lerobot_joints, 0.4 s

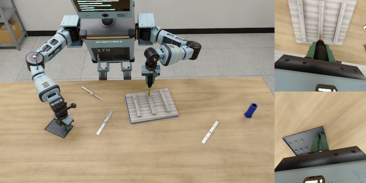R joints 119 34 -110 73 -85 70 -112, 609 -263 781, 0 0 -100, 51 86 0, 8. L joints 108 60 -69 131 93 -102 70, 389 256 932, 0 0 -100, -1 -100 0, 29. Torso joints 372. Base. Camera 1349 127 1871, -68 3 -73, 5 100 0
{"right_j1.pos": 118.8, "right_j2.pos": 34.4, "right_j3.pos": -109.8, "right_j4.pos": 73.0, "right_j5.pos": -84.8, "right_j6.pos": 70.4, "right_j7.pos": -111.6, "right_grip.pos": 7, "left_j1.pos": 107.9, "left_j2.pos": 60.2, "left_j3.pos": -68.9, "left_j4.pos": 131.2, "left_j5.pos": 92.6, "left_j6.pos": -102.0, "left_j7.pos": 69.6, "left_grip.pos": 27, "t1.pos": 372.1, "forward.pos": 0.0, "left.pos": 0.0, "turn_left.pos": 0.0}

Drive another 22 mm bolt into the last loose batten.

{"right_j1.pos": 118.7, "right_j2.pos": 34.4, "right_j3.pos": -109.7, "right_j4.pos": 72.9, "right_j5.pos": -84.7, "right_j6.pos": 70.4, "right_j7.pos": -111.7, "right_grip.pos": 8, "left_j1.pos": 107.3, "left_j2.pos": 60.4, "left_j3.pos": -69.2, "left_j4.pos": 131.4, "left_j5.pos": 91.7, "left_j6.pos": -101.5, "left_j7.pos": 69.5, "left_grip.pos": 0, "t1.pos": 372.1, "forward.pos": 0.0, "left.pos": 0.1, "turn_left.pos": 0.0}
